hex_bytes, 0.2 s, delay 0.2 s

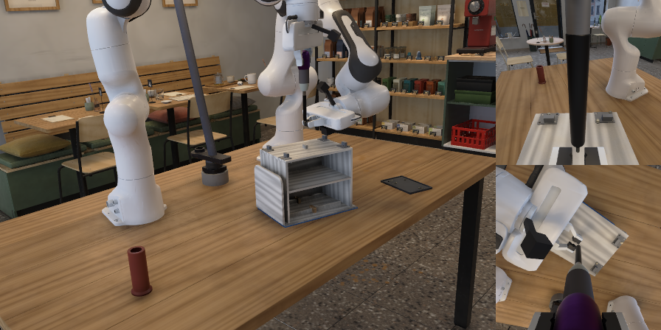R 153 127 1388, 1 100 0, -51 0 -86, 36. L 165 312 1395, -90 17 -40, -41 0 91, 9. Camera 1343, -2 30 96, 100 6 0

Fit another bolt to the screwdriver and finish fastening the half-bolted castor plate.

8CF776827800800800AA97BE7FF614800800800E0C
